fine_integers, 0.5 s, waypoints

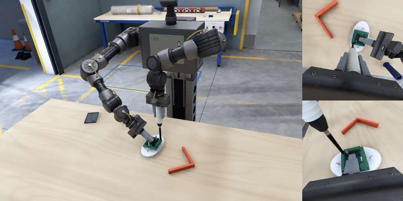R 508 48 49, 0 79 -61, 100 0 0, 0. L 471 88 194, 0 0 -100, 0 -100 0, 30. Base. Camera 1323 507 865, -75 -40 -52, -43 90 -7
50833,4750,4889,-16718,-16757,-8204,0,47106,8816,19379,-31411,9,-66,3012,0,0,0

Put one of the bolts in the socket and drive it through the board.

50861,4699,4594,-16771,-16788,-8147,0,47105,8898,18817,-31435,38,-14,2006,-3,0,2
